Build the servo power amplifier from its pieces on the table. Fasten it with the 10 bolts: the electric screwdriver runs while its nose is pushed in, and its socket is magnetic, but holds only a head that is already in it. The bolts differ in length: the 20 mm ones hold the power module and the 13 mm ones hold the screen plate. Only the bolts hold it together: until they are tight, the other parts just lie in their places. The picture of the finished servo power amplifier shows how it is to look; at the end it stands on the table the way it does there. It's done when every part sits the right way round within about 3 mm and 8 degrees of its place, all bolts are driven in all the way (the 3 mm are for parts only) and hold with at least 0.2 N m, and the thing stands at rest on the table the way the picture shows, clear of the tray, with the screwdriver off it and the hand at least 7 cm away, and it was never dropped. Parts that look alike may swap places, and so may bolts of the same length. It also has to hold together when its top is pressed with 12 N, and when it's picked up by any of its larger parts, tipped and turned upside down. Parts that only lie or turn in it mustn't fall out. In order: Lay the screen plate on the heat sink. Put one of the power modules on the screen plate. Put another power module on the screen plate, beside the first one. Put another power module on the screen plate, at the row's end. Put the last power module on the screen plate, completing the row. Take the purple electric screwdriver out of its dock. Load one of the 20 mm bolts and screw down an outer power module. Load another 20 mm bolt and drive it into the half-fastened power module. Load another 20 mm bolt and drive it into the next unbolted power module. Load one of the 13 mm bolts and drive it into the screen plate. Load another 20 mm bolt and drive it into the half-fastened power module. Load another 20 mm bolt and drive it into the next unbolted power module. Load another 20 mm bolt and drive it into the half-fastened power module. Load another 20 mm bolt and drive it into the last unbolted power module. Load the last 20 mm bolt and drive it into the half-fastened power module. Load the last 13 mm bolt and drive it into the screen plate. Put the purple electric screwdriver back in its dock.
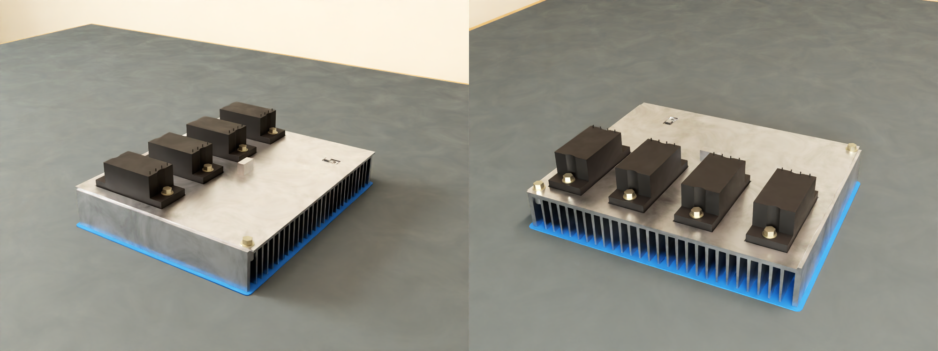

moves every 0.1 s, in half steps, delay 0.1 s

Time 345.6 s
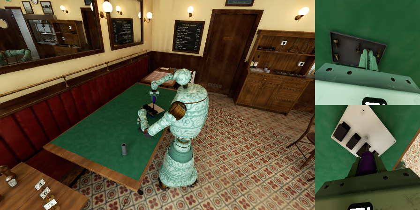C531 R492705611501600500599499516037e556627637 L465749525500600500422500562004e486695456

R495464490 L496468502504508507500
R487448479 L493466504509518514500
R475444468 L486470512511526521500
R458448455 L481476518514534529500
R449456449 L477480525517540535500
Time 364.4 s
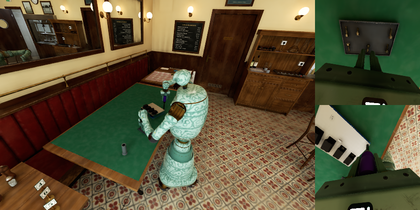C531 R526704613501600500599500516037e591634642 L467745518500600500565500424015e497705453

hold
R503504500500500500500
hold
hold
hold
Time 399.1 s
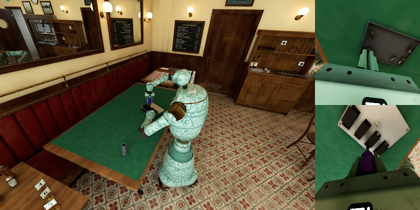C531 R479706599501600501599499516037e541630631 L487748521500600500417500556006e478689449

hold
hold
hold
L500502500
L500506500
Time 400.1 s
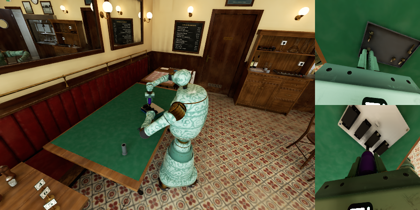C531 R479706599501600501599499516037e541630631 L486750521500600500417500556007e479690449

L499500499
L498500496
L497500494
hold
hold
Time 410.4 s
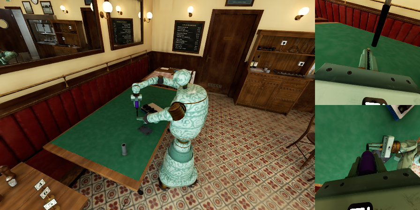C531 R447691552501600500599499516037e508626590 L446730550401510511511501599004e484682488

L502486510
L502488504
R501496499 L503490500
L501490499
L500488500e493490502
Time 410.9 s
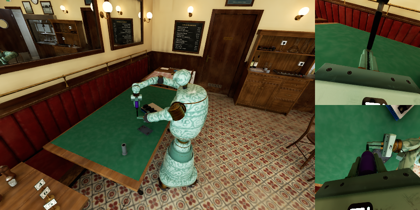C531 R448691552501600500599499516037e508626590 L446728552401510511511501599004e484681489

L500486500
L500486500
L500488500
hold
hold
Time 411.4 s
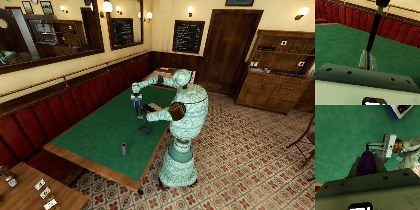C531 R448690552501600500599499515037e508626590 L446725552401510511511501599003e482679489

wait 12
L500496500500502503517
hold
hold
hold
L504500498
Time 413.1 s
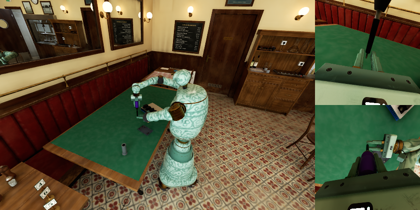C531 R447691552501600500599499516037e508626590 L446725552401509512512501599020e482679489

L507500498
L513502498
L523504497501498499500
R501496501 L531504496501498496500
R507492510 L537500490504500490500
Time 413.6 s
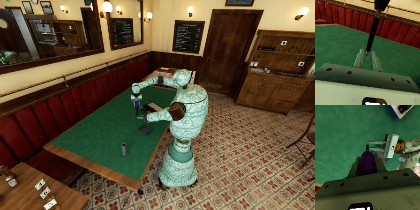C531 R447691552501600500599499516037e508626590 L449726552401510511511500599020e483681488

R512486522 L538498483508498483495
R520482540 L536498473515496473500
R529478557 L532500467520494464500e479506453
R536476573 L529502461523490455500
R541476582 L529502458523486453500
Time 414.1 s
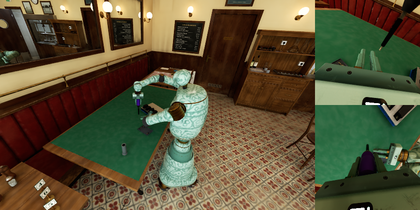C531 R452688560500600500599499516037e513623599 L458726546405530511508488599015e480684480

R544480588 L528504455523484450500
R546484591 L530506457521482448500e491510445
R546488591 L531508458520480450500
R548490592 L534510455517478450500
R546496591 L534510452514474450500
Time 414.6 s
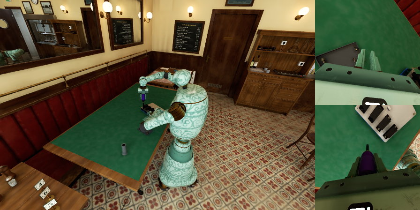C531 R463684584500600500599500515037e527619618 L466728534427568509482469594015e477687464

R546502591 L535510454511472450500
R544506591 L536514457511472450500e500502456
R539512589 L537516458508470450500
R536518581 L536518457506470450500
R533526570 L534520458501470452500
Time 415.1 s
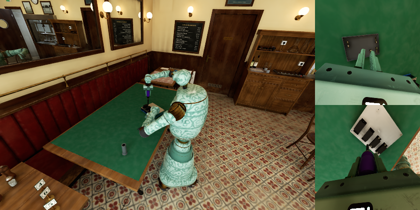C531 R475685609501600500599499516037e543620631 L476731522464593504446476581015e478689451

R527532553 L527524465500474459500
R519536535 L522526474499478466500
R512534517 L516528483498486476500
R504526504 L511524491500492486500
R503518500 L507520496
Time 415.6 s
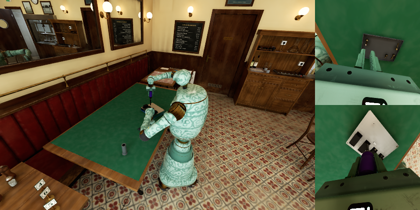C531 R481695622501600500599499516037e551625635 L483738514497600500426498567015e480690442

R501508501 L501514499
R501502501
R501498499
hold
hold
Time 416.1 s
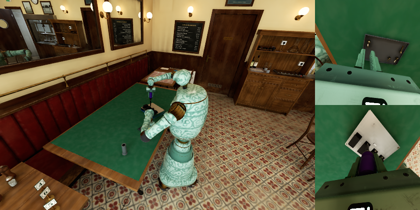C531 R481698622501600500599499516037e551627635 L483741514500600500425500566015e481691441

hold
L501500499
hold
hold
hold
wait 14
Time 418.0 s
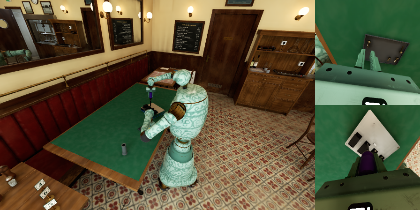C531 R481698622501600500599499516037e551627635 L483741514500600501425500566015e481691441

hold
hold
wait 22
R501500499 L501500499
R503502500 L500502497500500500503
R503502500 L498504496
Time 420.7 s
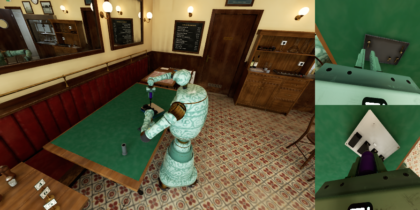C531 R481698622501600500599499516037e551627635 L483741513500600501425500566015e481692441

R501502501 L498504496
R500504500 L498504496
R500504500 L498504496500500500503
R500504500 L498506496500500500503
R500504500 L498506496500500500495
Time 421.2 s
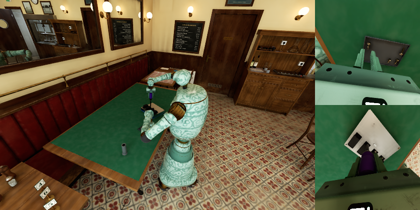C531 R481700622501600500599499515037e550628635 L483743513500600500425500566018e482692440

R501506499 L497506497
R501506499 L497504497
R501506499 L499504499
R501504499 L500504497
R501504499 L500506497
